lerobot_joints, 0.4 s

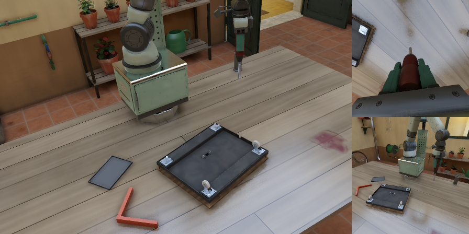R joints -53 17 11 118 -4 45 10, 188 321 290, 0 0 -100, -83 56 0, 35. Camera 1191 -469 869, -73 35 -58, 48 87 -9
{"j1.pos": -52.7, "j2.pos": 17.5, "j3.pos": 10.6, "j4.pos": 118.3, "j5.pos": -4.1, "j6.pos": 44.8, "j7.pos": 10.0, "grip.pos": 38}

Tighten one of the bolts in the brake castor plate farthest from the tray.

{"j1.pos": -50.2, "j2.pos": 14.6, "j3.pos": 3.5, "j4.pos": 123.8, "j5.pos": -1.4, "j6.pos": 41.6, "j7.pos": 27.6, "grip.pos": 0}
